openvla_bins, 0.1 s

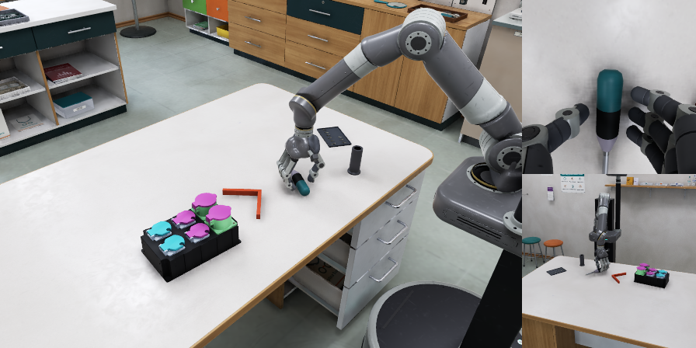R 135 14 1513, -1 82 57, -96 14 -22, 53, tips 0 -40 176, 30 37 178, 0 37 178, -30 37 178. Base. Camera 915, 1 -82 -57

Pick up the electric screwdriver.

128 130 129 128 128 128 90 128 128 128 128 128 128 128 128 128 128 128 128 128 128 128
